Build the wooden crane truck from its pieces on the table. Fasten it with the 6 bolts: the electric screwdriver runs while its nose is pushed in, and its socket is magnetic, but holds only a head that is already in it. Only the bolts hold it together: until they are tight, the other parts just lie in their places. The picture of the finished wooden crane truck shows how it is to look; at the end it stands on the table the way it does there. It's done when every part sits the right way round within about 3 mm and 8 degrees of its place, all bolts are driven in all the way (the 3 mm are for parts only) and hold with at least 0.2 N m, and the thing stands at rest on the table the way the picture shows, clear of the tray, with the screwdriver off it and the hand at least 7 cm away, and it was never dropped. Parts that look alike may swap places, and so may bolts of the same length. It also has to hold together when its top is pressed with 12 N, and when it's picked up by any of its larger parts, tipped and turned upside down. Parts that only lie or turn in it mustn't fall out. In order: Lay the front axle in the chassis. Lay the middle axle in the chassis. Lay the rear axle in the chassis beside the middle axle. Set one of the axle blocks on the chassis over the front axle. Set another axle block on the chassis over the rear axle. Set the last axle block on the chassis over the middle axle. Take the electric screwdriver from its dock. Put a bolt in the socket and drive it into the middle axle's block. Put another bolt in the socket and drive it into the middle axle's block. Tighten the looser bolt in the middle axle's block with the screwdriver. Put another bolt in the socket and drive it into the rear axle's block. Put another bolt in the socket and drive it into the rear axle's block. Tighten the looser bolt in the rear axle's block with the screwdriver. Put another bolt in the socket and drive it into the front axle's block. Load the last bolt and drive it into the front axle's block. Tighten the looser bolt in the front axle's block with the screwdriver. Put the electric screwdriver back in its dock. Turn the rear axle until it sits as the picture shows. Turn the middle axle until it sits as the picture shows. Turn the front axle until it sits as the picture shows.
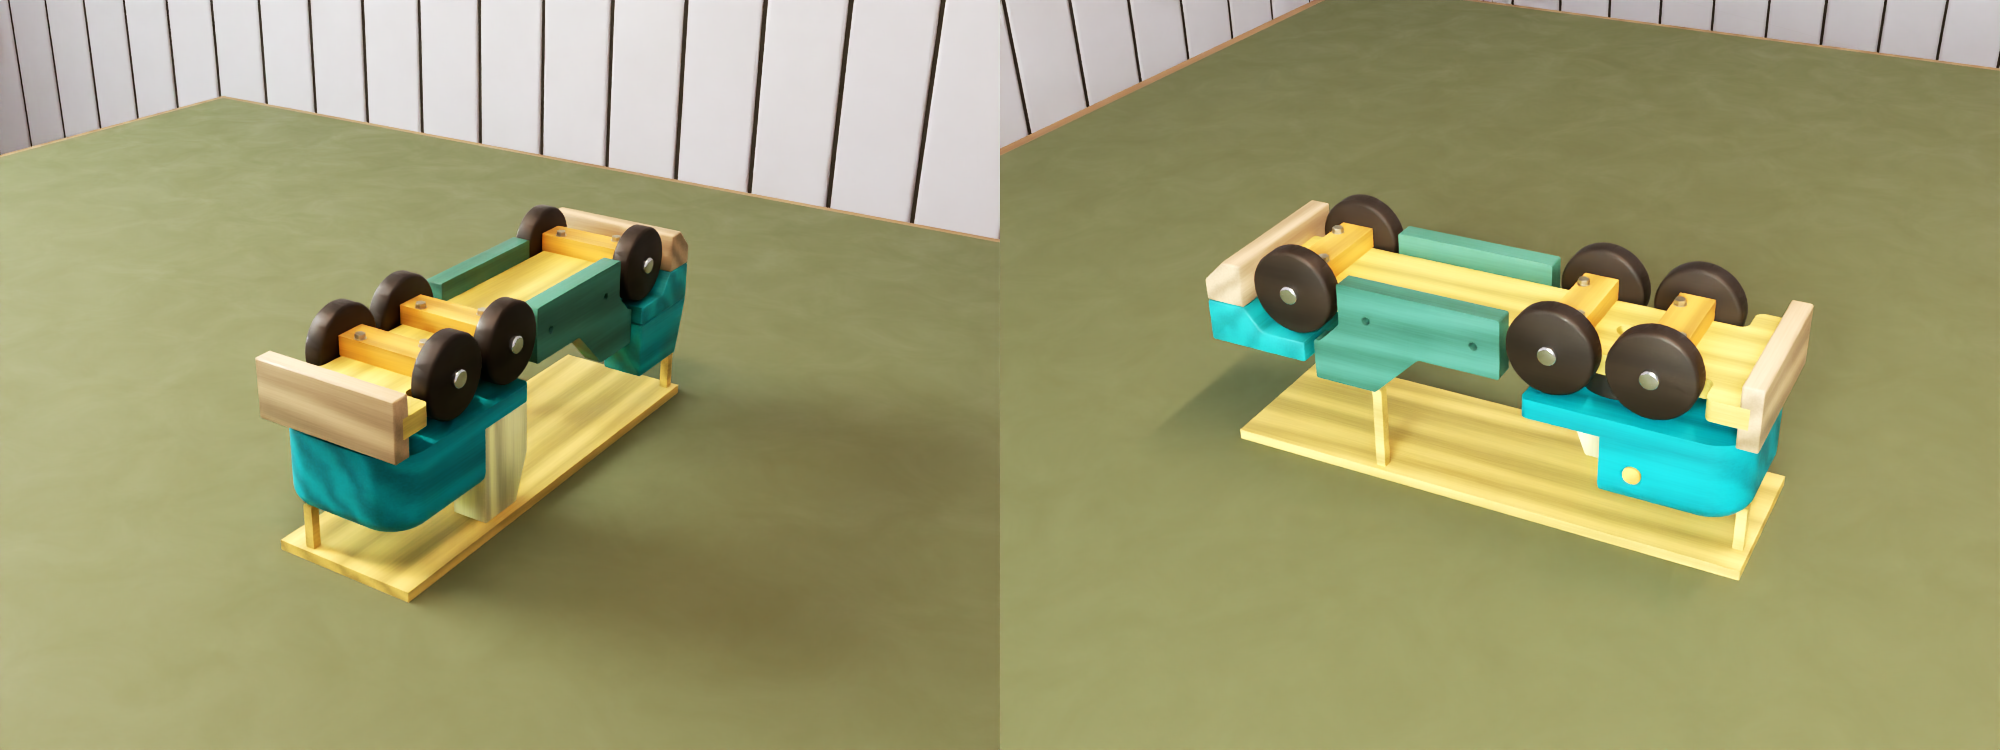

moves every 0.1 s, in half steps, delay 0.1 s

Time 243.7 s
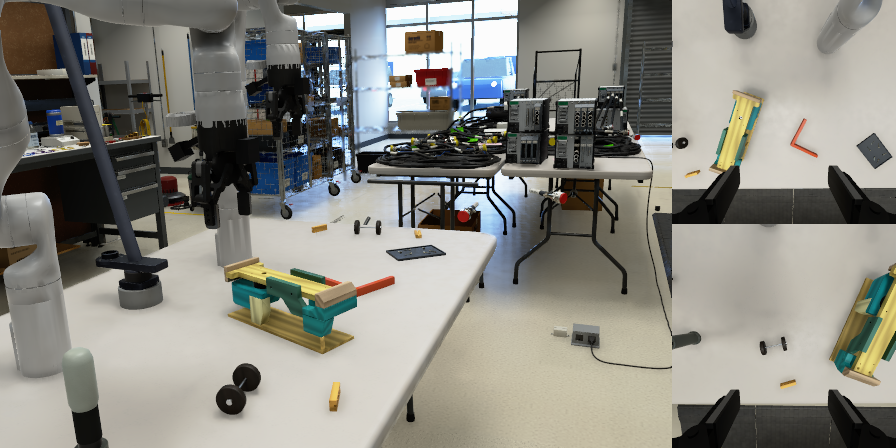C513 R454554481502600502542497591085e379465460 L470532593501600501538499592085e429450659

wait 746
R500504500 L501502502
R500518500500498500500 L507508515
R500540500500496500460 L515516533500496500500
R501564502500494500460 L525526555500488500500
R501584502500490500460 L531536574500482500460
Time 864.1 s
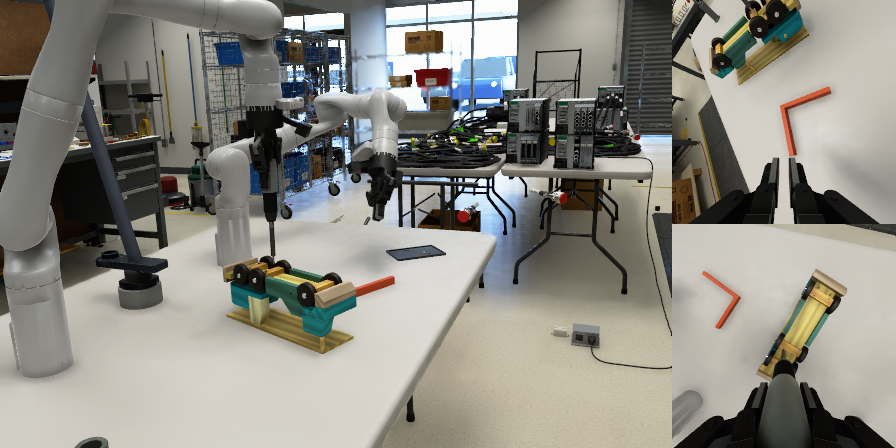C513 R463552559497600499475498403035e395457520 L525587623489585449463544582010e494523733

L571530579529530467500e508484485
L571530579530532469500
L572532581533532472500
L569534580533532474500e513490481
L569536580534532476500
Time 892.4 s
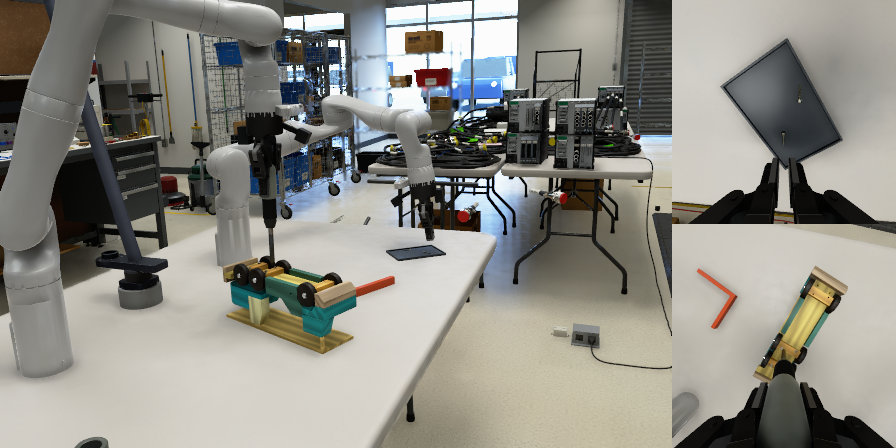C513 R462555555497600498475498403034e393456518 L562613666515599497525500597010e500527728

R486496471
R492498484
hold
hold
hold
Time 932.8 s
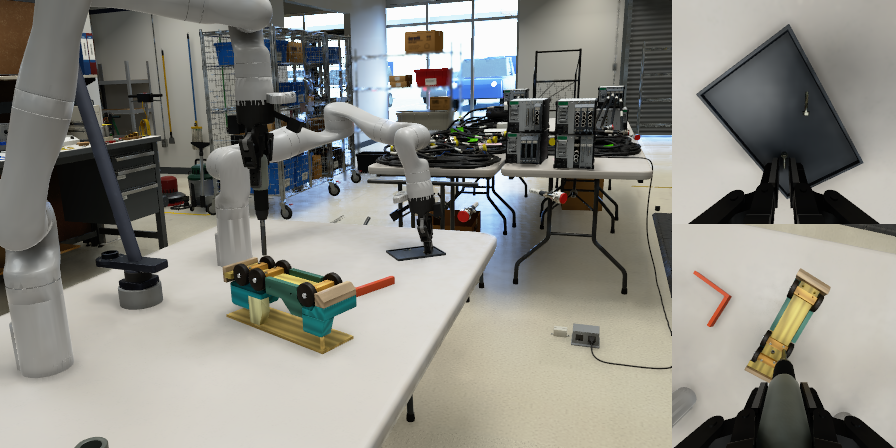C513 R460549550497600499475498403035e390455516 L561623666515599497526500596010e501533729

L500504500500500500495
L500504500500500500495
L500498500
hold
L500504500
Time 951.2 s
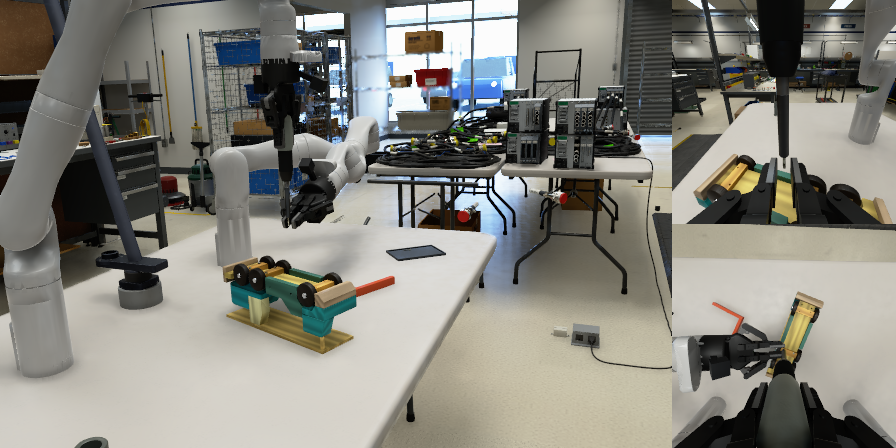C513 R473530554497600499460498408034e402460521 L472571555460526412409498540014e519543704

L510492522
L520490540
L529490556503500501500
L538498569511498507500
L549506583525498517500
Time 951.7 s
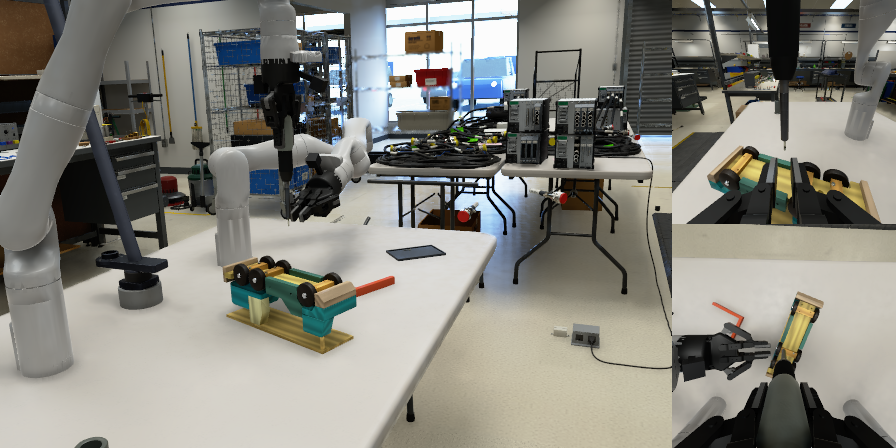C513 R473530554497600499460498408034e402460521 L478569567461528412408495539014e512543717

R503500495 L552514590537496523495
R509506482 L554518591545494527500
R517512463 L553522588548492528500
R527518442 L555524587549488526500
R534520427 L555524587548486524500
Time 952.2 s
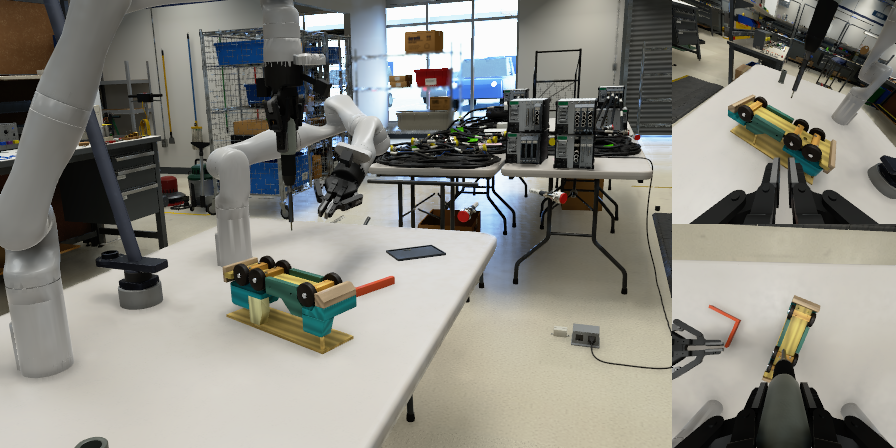C513 R477533547497600499461498408034e403460518 L493575591458550424411461523008e499522726

R538526420 L555524587550484523500e474418479
R540530419 L557526586550482523500
R538540424 L556526585551480519500
R530546439 L557528586550478517500
R518550465 L554526585549478515500
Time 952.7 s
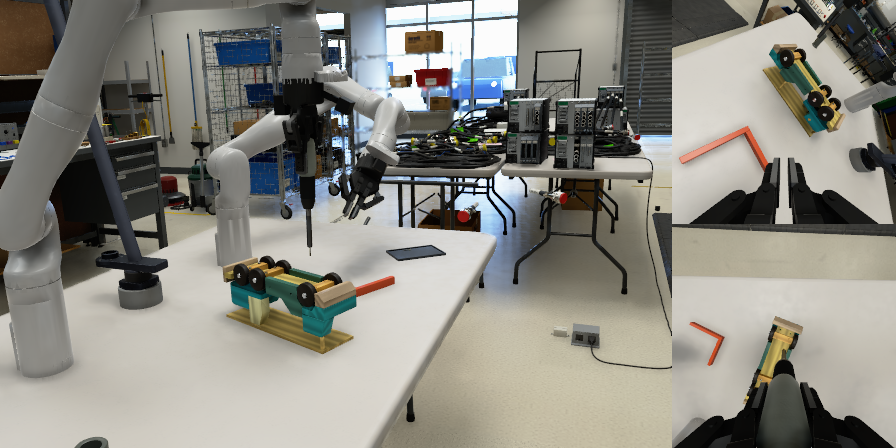C513 R486543526496600500460498408034e409463511 L508582614458571444420442486008e493502720

R508544487 L555528587549474515500
R501538497 L555528587550474511500
R500526500 L557530588549472509500e505466452
L557530586549470507500
L557532586547468503500
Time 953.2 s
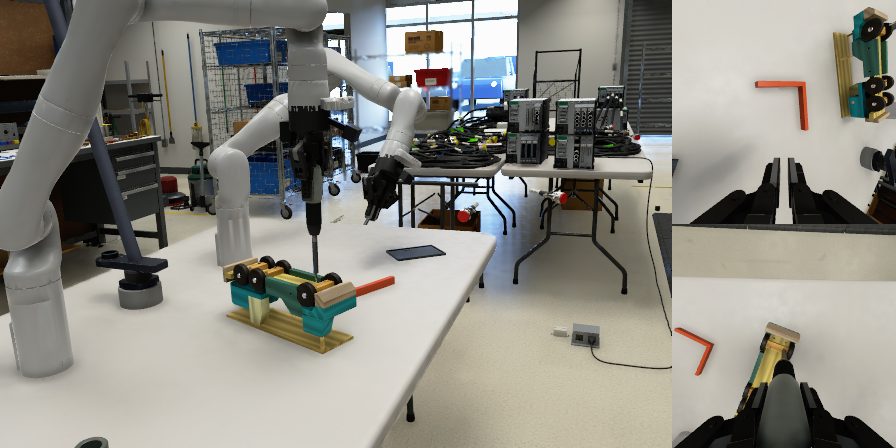C513 R487552525497600499460498408034e410463511 L522590637461586468436449442008e493492708

L557532586549468500500
R500498500 L557534586548468499500e516488454
L556534585547468495500
L556536585544466493500
L555540583543468490500
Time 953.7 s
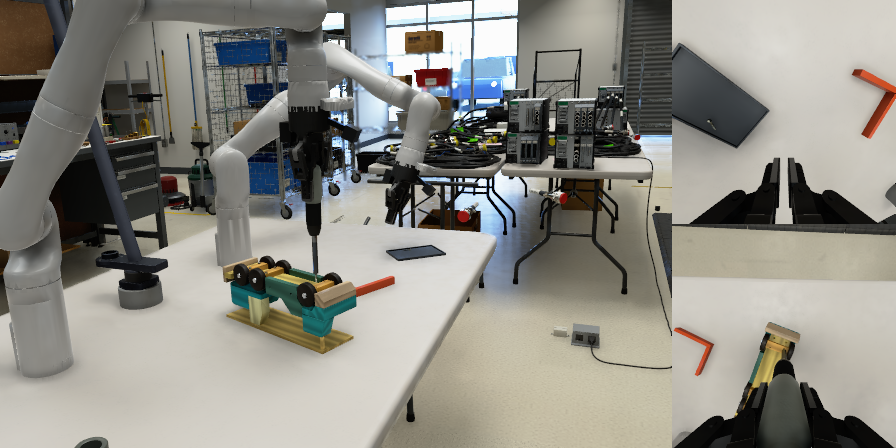C513 R487552525497600499460498408034e410463511 L536599658467594492456477413008e496490700

L550544580537472490500
L542544562523482492500e524524490
L529544543513492496500
L515544518
L507534502
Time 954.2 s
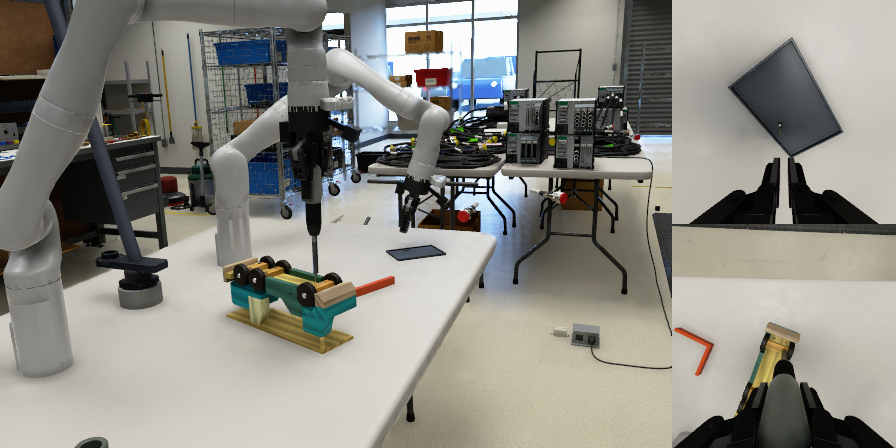C513 R487552525497600499460498408034e410463511 L546610675472596507472499404008e502494695

L500518500
hold
hold
hold
hold
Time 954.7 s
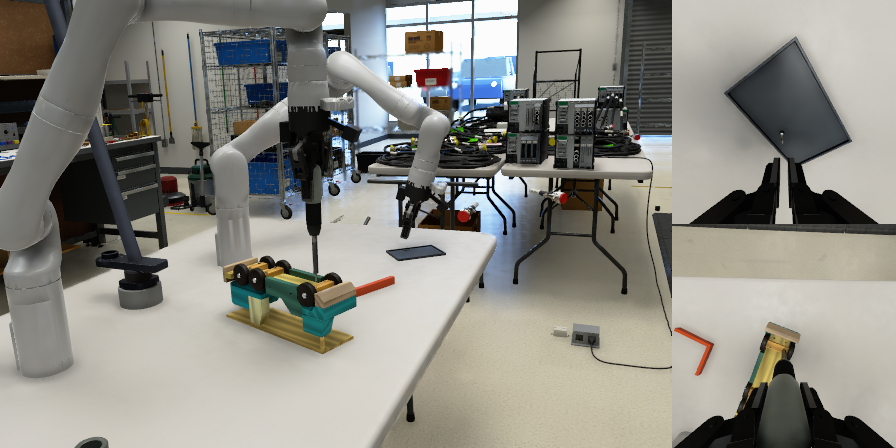C513 R487552525497600499460498408034e410463511 L546613675472596508471500404008e504496694

hold
hold
hold
hold
hold
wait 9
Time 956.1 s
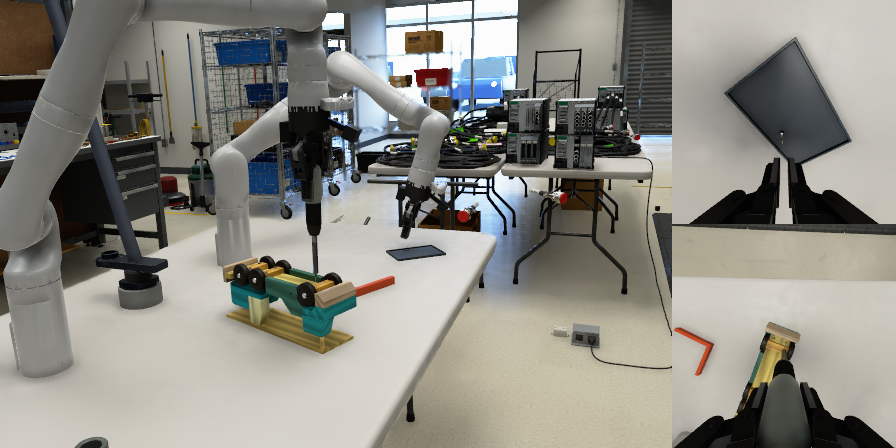C513 R487552525497600499460498408035e410463511 L547613675473596508471500404008e504496694

hold
hold
hold
hold
hold
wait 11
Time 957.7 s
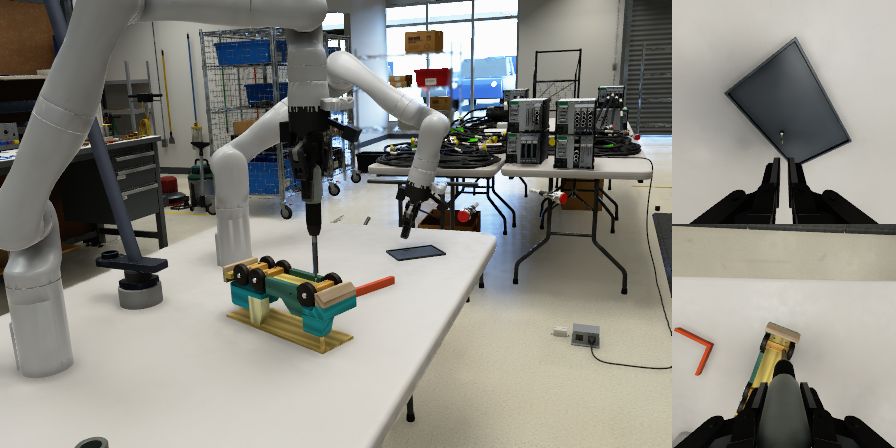C513 R487552525497600499460498408035e410463511 L547613675473596508471500404008e504496694

hold
hold
hold
hold
hold
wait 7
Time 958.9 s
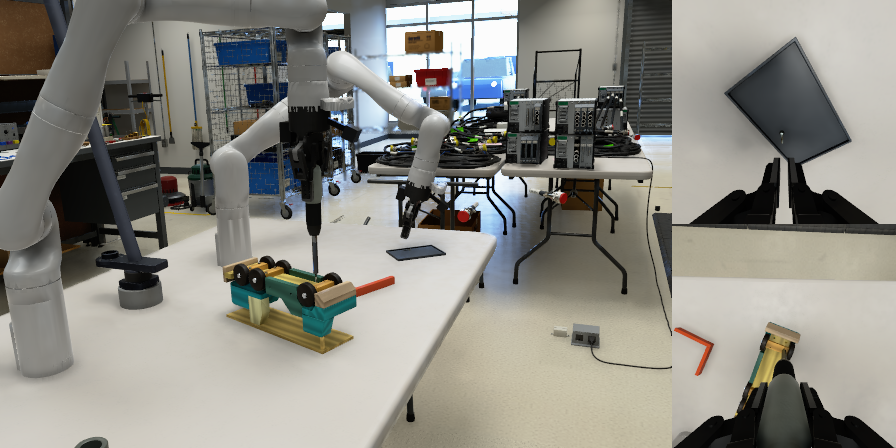C513 R487552525497600499460498408035e410463511 L547613675473596508471500404008e504496694

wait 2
R500500500
R500504500
R498508501
R498508501
R498508501
R498508501
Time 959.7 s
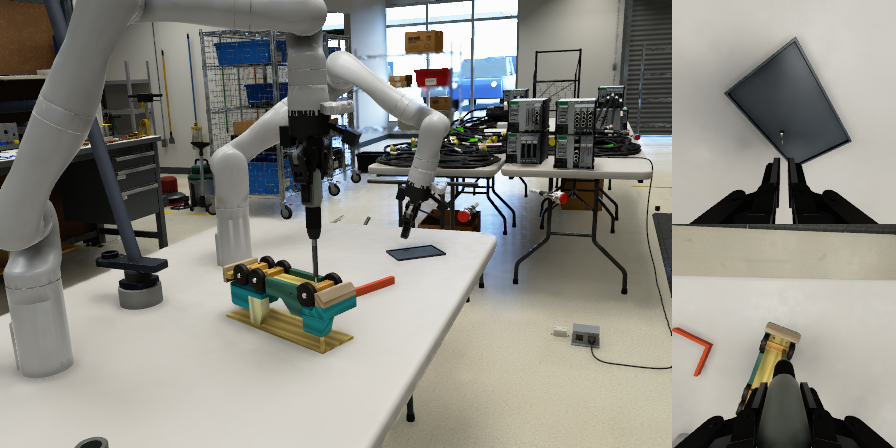C513 R487554525497600499460498408035e410463511 L547613675473596508471500404008e504496694

R500508500
hold
hold
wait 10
R500500500
R500494500
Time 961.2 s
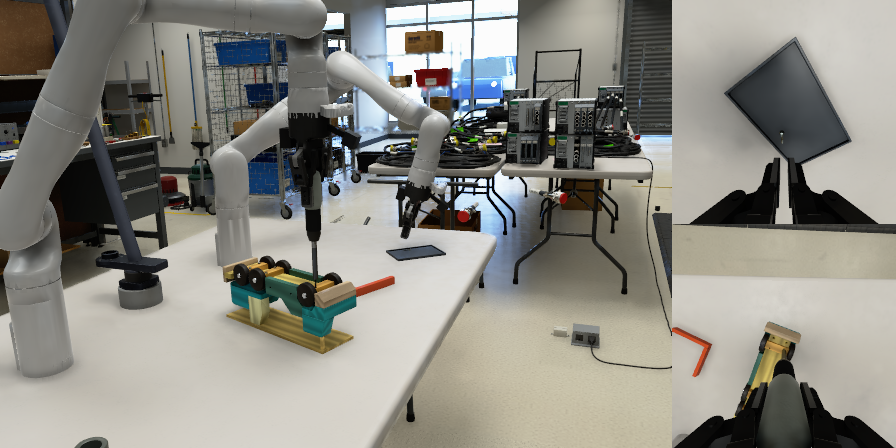C513 R487555525496600499460498408035e410464511 L547613675473596508471500404008e504496694

R500488500
R500484500
R500484500
hold
hold
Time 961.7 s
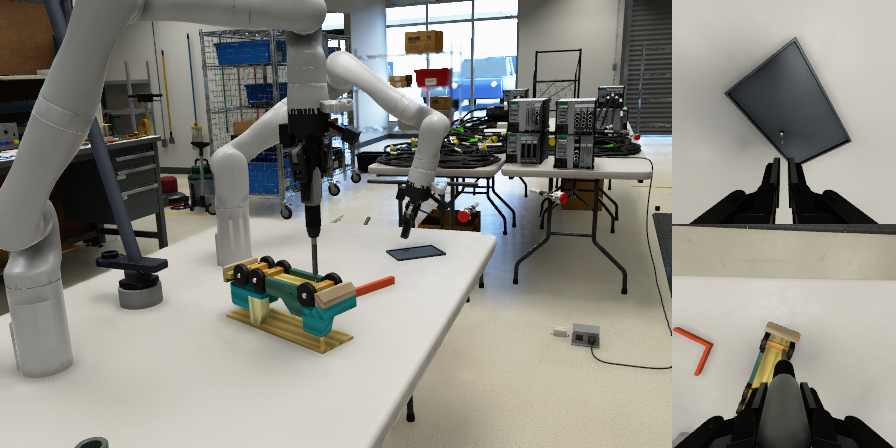C513 R487552525497600499460498408035e409463511 L547613675473596508471500404008e504496694

hold
hold
Re499500509
hold
hold
hold
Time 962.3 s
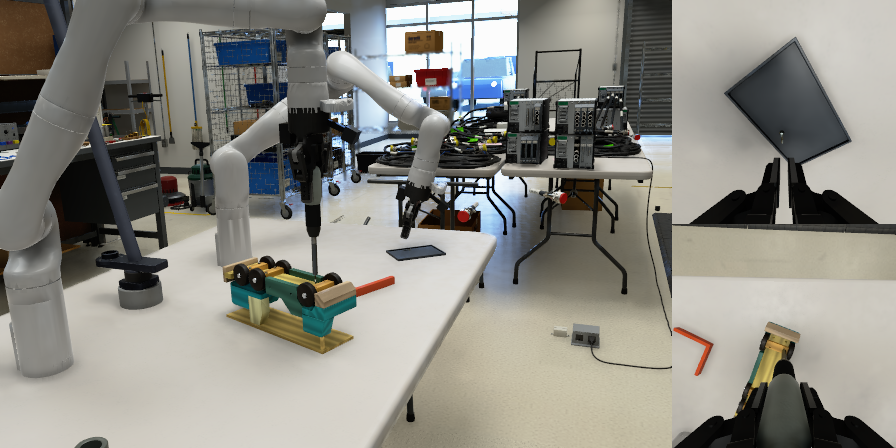C513 R487552525496600499460498408035e409463512 L547613675473596508471500404008e504496694

hold
hold
hold
hold
hold
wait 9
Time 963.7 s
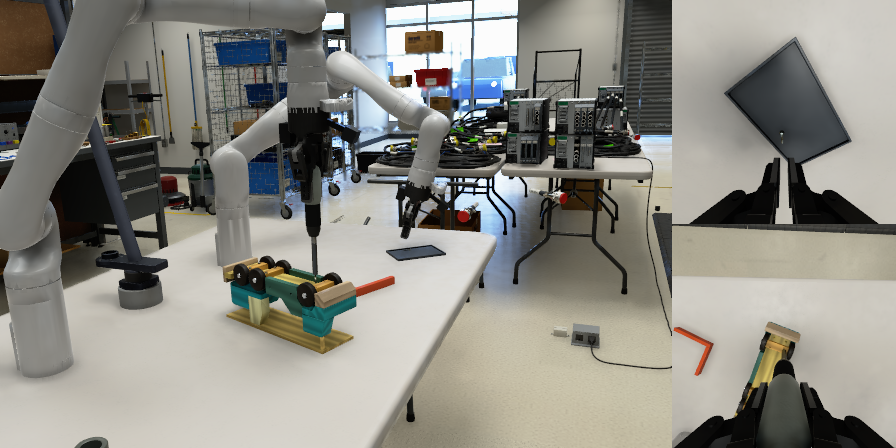C513 R487552525497600499460498408035e409463512 L547613675473596508471500404008e504496694

hold
hold
hold
hold
hold
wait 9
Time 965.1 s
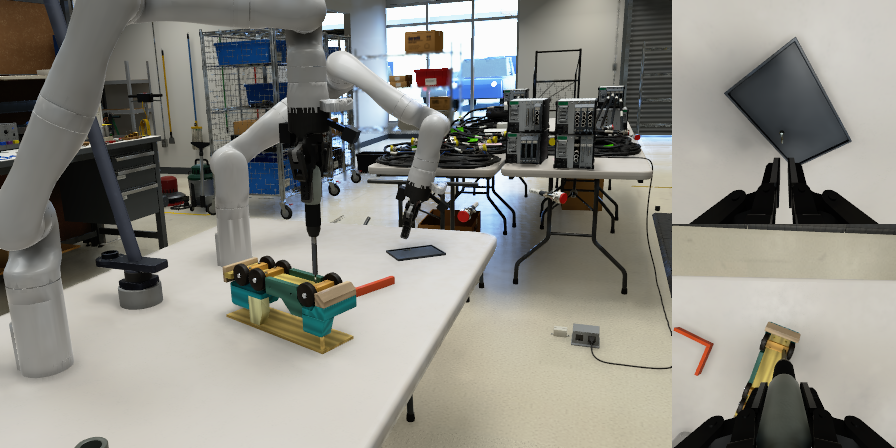C513 R487552525497600499460498408035e409463512 L547613675473596508471500404008e504496694

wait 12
R500502500
R500506500
R500510500
R500512500
R500508500
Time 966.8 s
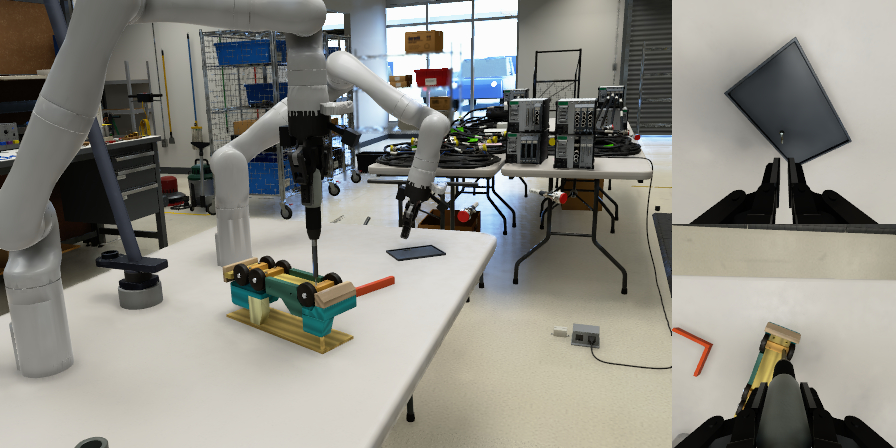C513 R487555525497600499460498408034e410463512 L547613675473596508471500404008e504496694

hold
hold
hold
hold
hold
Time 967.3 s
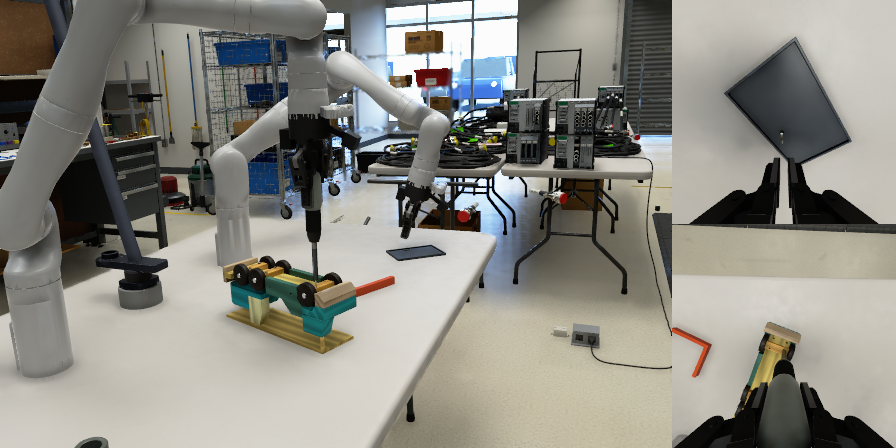C513 R487555525497600499460498408034e410463512 L547613675473596508471500404008e504496694

hold
hold
hold
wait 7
R500500500
R499504498
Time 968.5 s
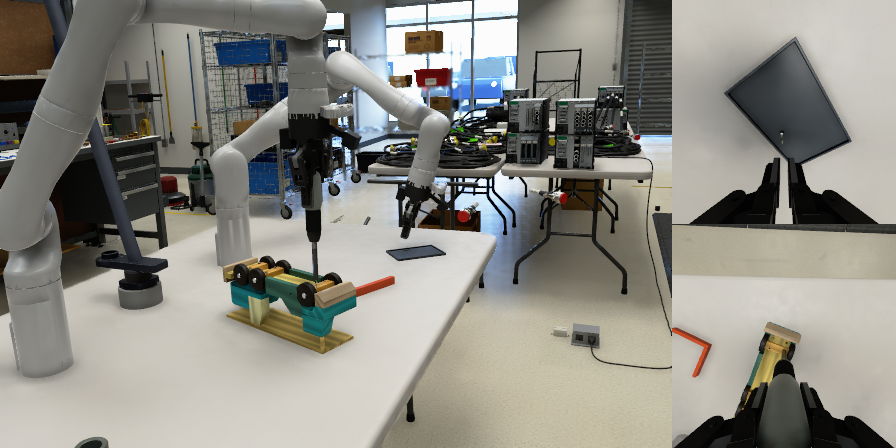C513 R487555525497600499460498408034e410463512 L547613675473596508471500404008e504496694

hold
hold
hold
R500498500
hold
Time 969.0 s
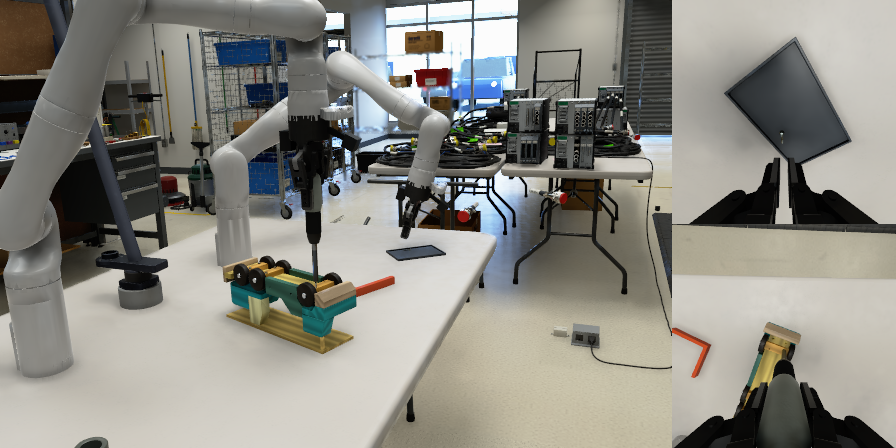C513 R487556525497600499460498408034e410463512 L547613675473596508471500404008e504496694

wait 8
R500500500
R500502500
R500504500
R500504500
R500502500
R500502500
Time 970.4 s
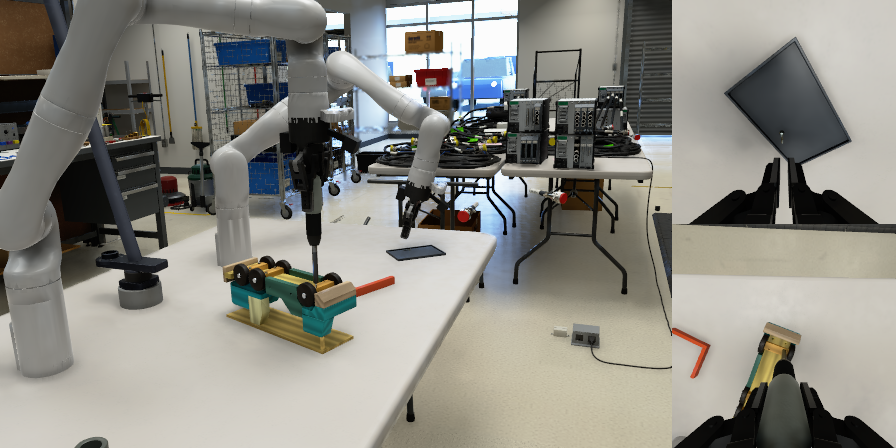C513 R487557525497600499460498408034e410464512 L547613675473596508471500404008e504496694

R500504500
hold
R500504500
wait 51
R502504499
R505504496
hold
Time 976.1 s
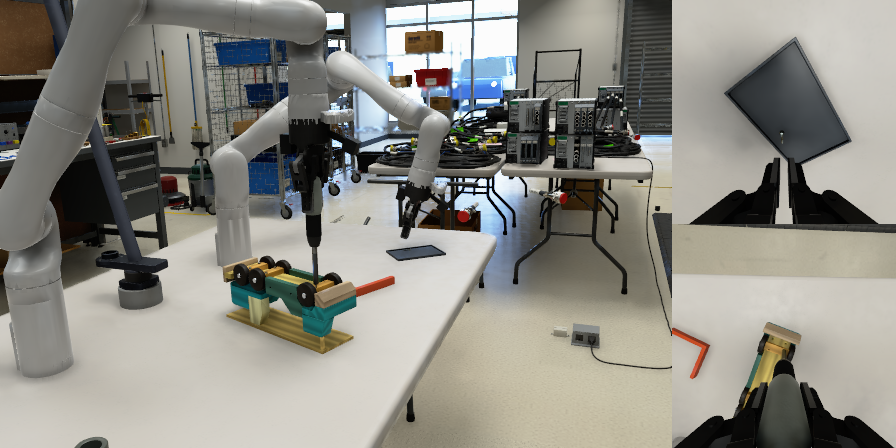C513 R487558524496600499460498408034e410464512 L547613675473596508471500404008e504496694

hold
hold
hold
hold
hold
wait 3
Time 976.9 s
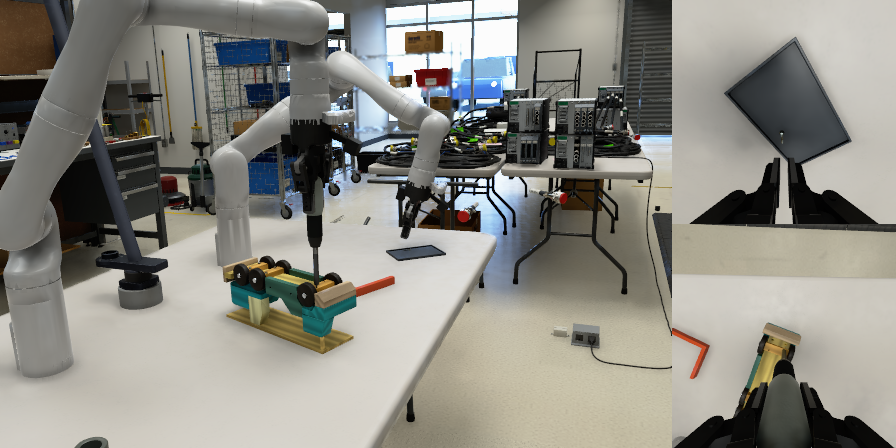C513 R488557524496600500460498408034e411464512 L547613675473596508471500404008e504496694

hold
hold
hold
hold
hold
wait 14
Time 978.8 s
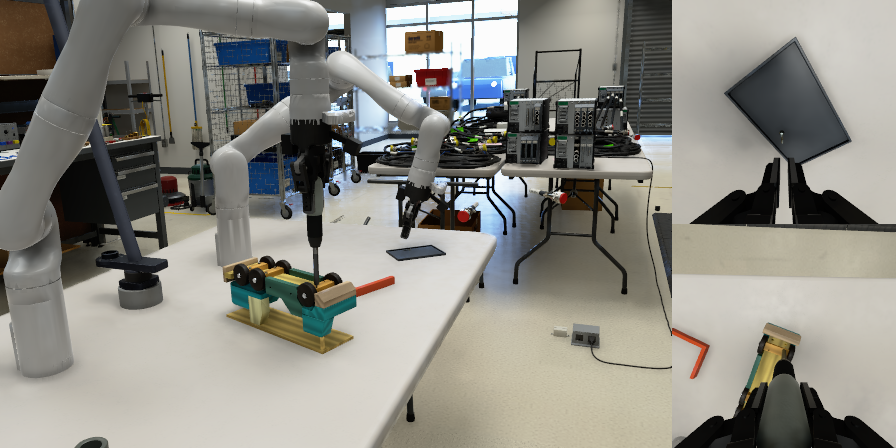C513 R488557524496600500460498408034e411464512 L547613675473596508471500404008e504496694

hold
hold
hold
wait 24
R498502501
hold
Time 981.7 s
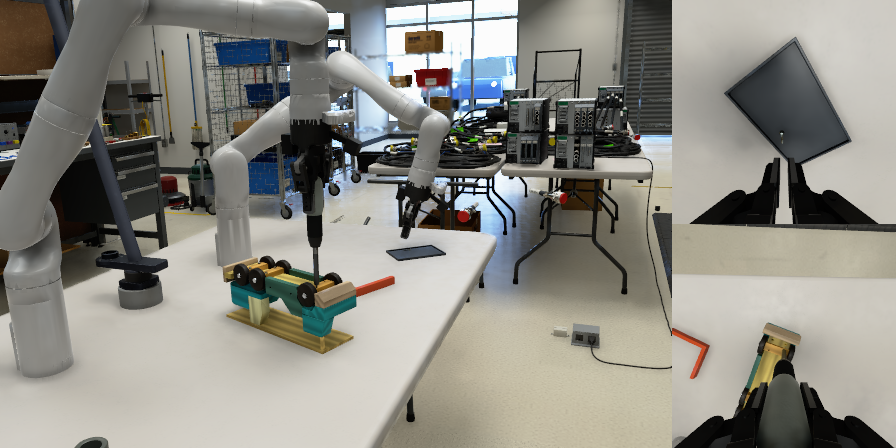C513 R488557524496600500460498408034e411464512 L547613675473596508471500404008e504496694

R499502503
hold
R500502500
hold
hold
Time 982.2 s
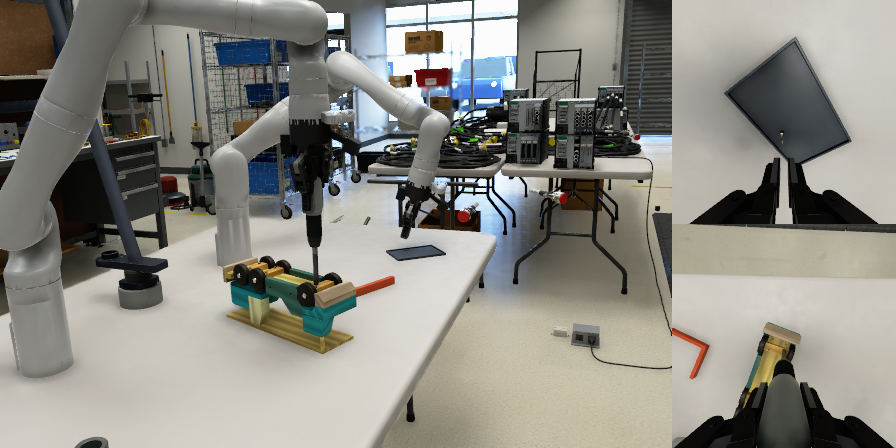C513 R487557524496600499460498408034e410464512 L547613675473596508471500404008e504496694

hold
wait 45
R500504500
R500506500
R500508500
R500508500
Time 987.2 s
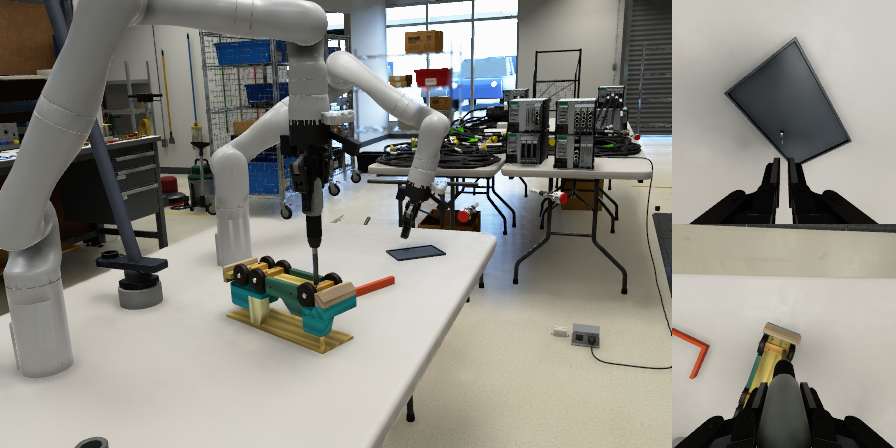C513 R487558524496600499460498408034e410464512 L547613675473596508471500404008e504496694

R500508500
R500508500
R500510500
hold
hold
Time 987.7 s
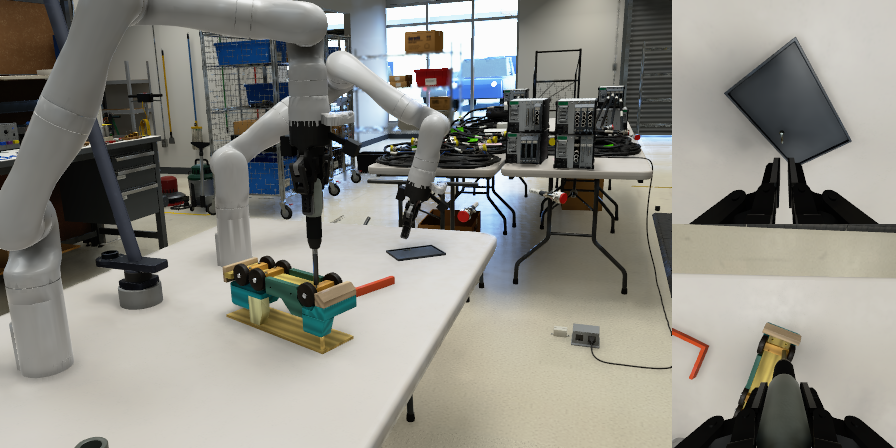C513 R487558524496600499460498408034e410464512 L547613675473596508471500404008e504496694

R500510500
hold
hold
hold
hold
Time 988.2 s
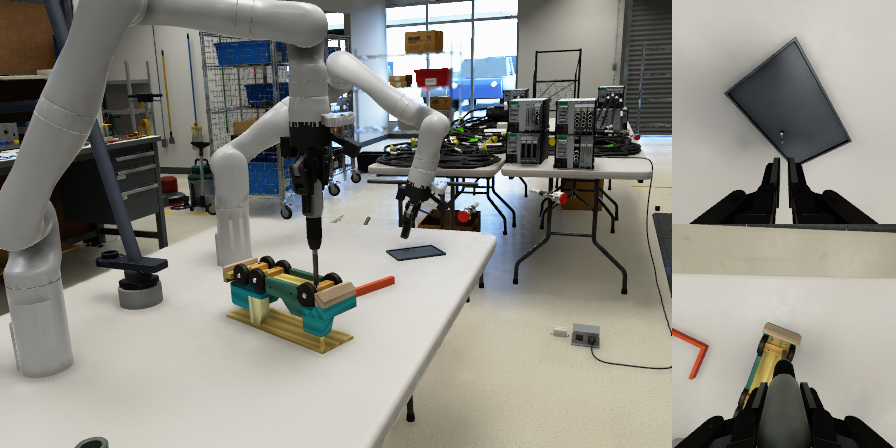C513 R487559524496600499460498408034e410464512 L547613675473596508471500404008e504496694

hold
hold
hold
hold
hold
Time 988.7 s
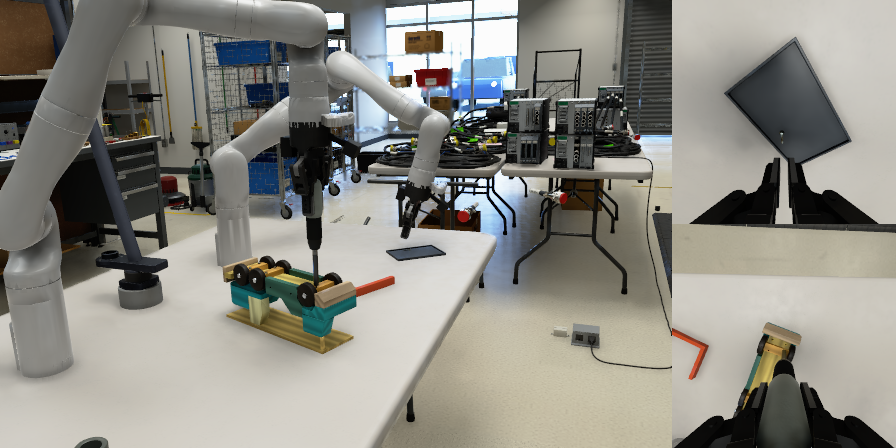C513 R487559524496600499460498408034e410464512 L547613675473596508471500404008e504496694

hold
hold
hold
hold
hold
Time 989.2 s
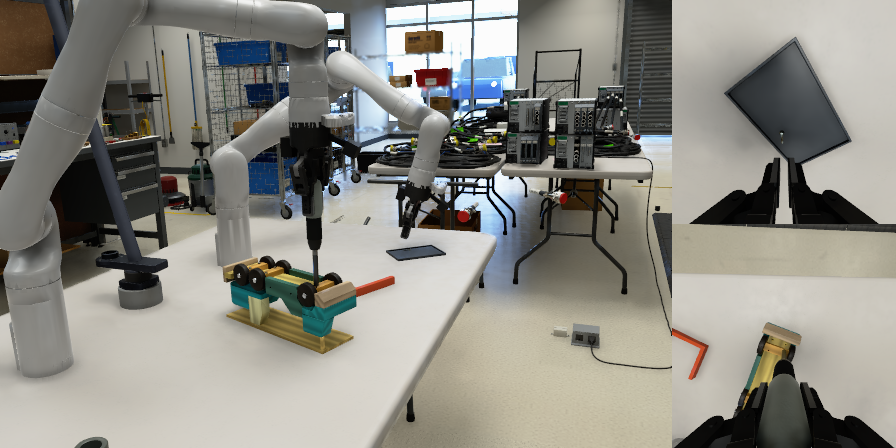C513 R487559524496600499460498408034e410464512 L547613675473596508471500404008e504496694

hold
hold
hold
hold
hold
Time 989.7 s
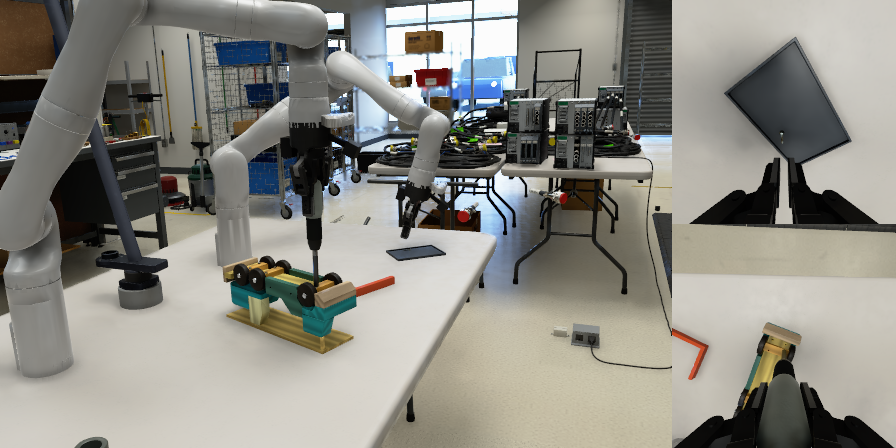C513 R487559524496600499460498408034e410464512 L547613675473596508471500404008e504496694

hold
hold
hold
hold
hold
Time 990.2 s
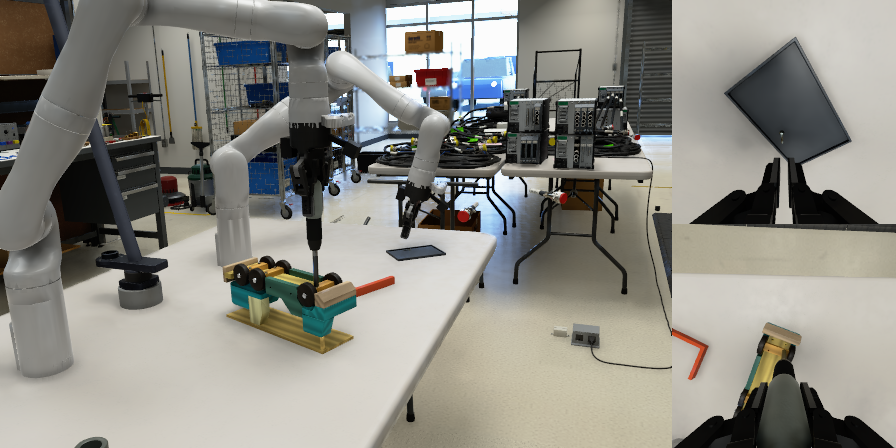C513 R487559524496600499460498408034e410464512 L547613675473596508471500404008e504496694

hold
hold
hold
hold
hold
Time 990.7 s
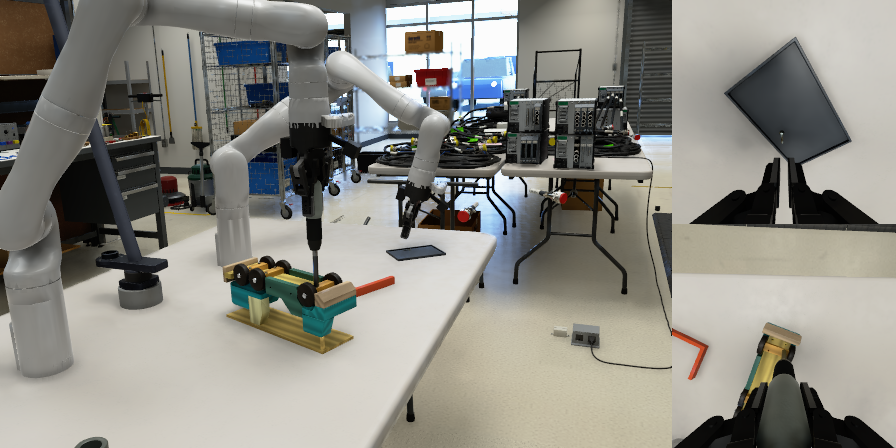C513 R487559524496600499460498408034e410464512 L547613675473596508471500404008e504496694

hold
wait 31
R500500500
R500494500
R500490500
R500486500
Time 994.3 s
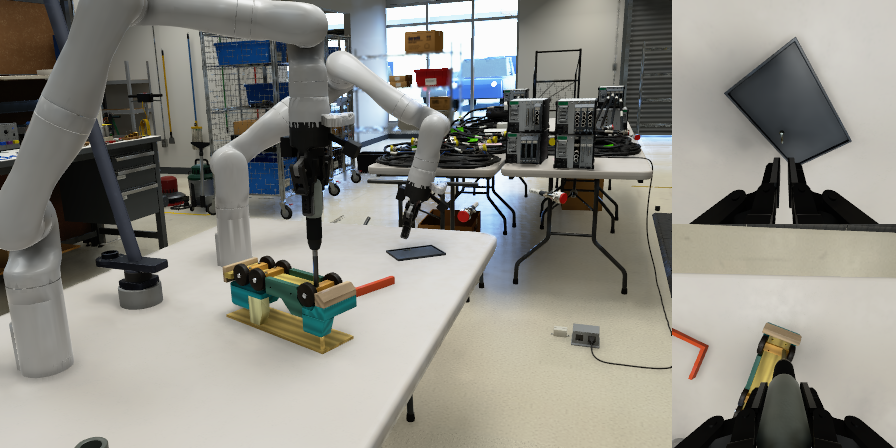C513 R487559524496600499460498408034e410464512 L547613675473596508471500404008e504496694

R500480500
R500478500
R500484500
R500488500
R500486500
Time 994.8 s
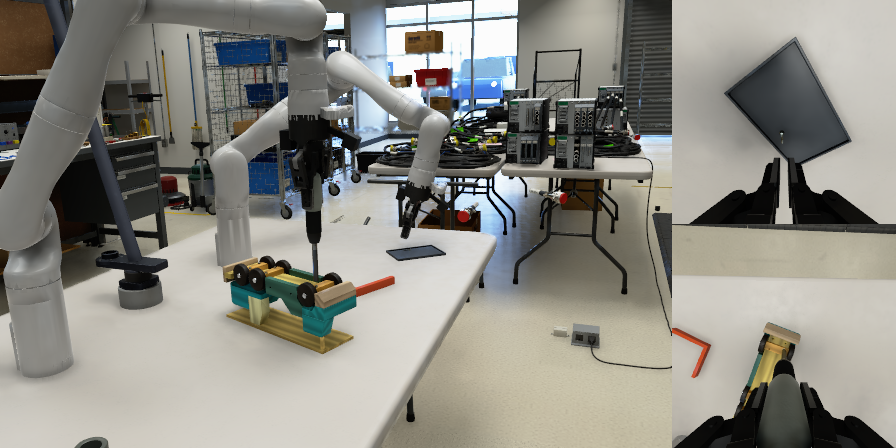C513 R487555524497600499460498408034e410463512 L547613675473596508471500404008e504496694

R500486500
R500486500
R500486500
R500486500
R500486500
